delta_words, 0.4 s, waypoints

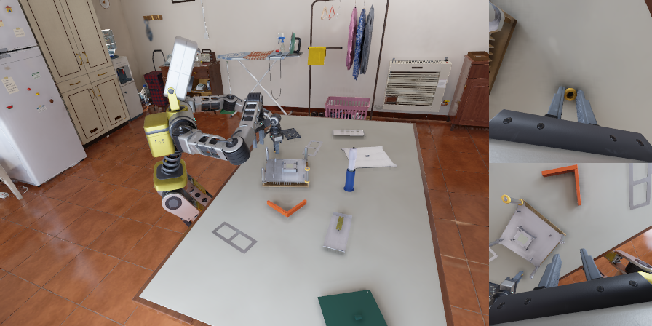R 7 602 1155, 0 100 0, -71 0 -70, 37. L 117 861 1537, 0 100 0, -21 0 98, 23. Base. Camera 873, -5 52 85, 100 9 0

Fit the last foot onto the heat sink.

R right 0 tipaway 0 L up 8 close 13 B500500500
